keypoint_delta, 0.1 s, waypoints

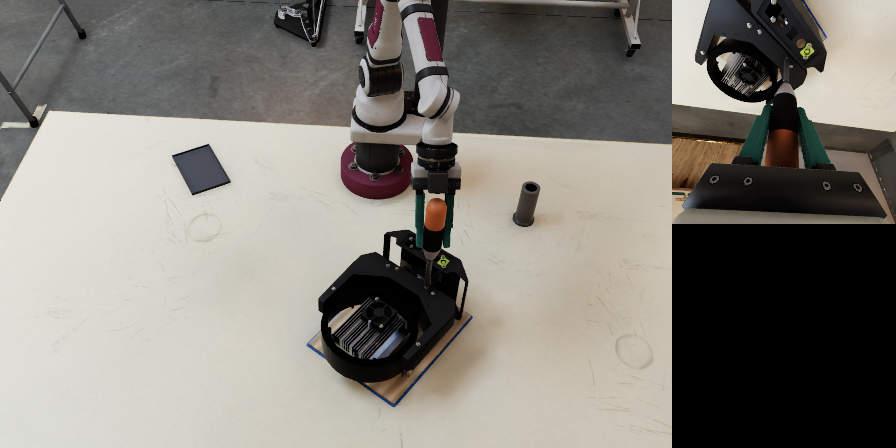R 166 1014 902, 0 89 -46, 100 0 0, 35. Camera 1267, 0 73 68, 100 0 0

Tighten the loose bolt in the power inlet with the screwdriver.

R500498500535500500465500500
